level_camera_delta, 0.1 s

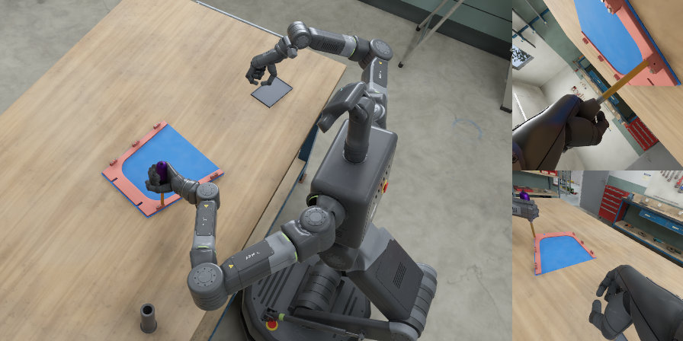R 184 1438 1413, -3 94 -35, -100 0 9, 0, tips 18 36 107, 18 58 108, 6 43 74, -10 40 66, -22 39 59. L -172 1476 1006, -99 10 -13, 11 -15 -98, 0, tips 36 -63 103, 20 -36 71, 5 -34 71, -9 -30 66, -21 -29 65. Base. Camera 1631, 10 80 59, 99 -12 0

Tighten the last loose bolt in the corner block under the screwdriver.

R500500500t500500499i500500500m500500500r500500500l500500500 L501507499499500502500t499498499i502492485m500491486r499488490l500490481 B500500500
